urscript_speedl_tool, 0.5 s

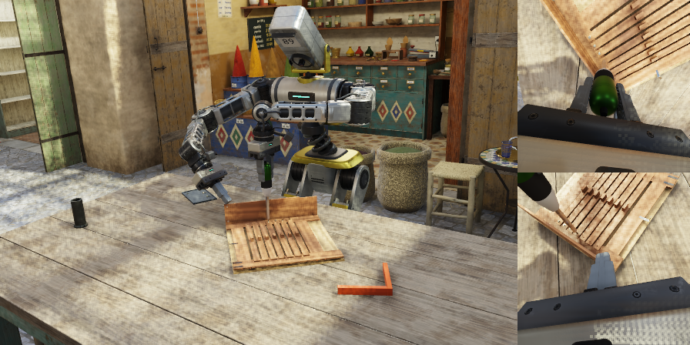R -139 575 1531, 56 71 -43, -60 0 -80, 0. L -7 498 1519, -1 100 -1, -60 -1 -80, 36. Base. Camera 677, -2 30 95, 100 6 0

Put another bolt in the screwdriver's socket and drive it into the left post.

speedl(in_tool([0.000, 0.000, 0.000, 0.00, 0.00, 0.00]), a=5) # right
rq_move(255) # right
speedl(in_tool([0.000, 0.000, 0.000, 0.00, 0.00, 0.00]), a=5) # left
rq_move(196) # left
set_base([0.000, 0.000, 0.000])
